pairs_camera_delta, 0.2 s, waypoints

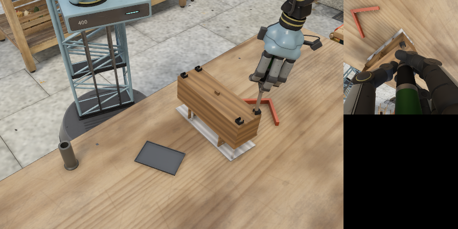R 266 -104 933, -18 69 70, -13 69 -72, 24, tips 0 -16 176, 30 -4 174, 0 31 179, -30 -4 174. Base. Camera 1638, 0 -71 -71

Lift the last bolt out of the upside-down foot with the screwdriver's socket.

position x=-2 y=+1 z=+1 rotation rx=+0.0 ry=-6.7 rz=-6.7 grip=-15 thumb thumb_x=+0 thumb_y=+13 thumb_z=-5 index index_x=+0 index_y=+0 index_z=-1 middle middle_x=+0 middle_y=-24 middle_z=-8 ring ring_x=+0 ring_y=+0 ring_z=+0 | base forward=+0 left=+0 turn_left=+0.0
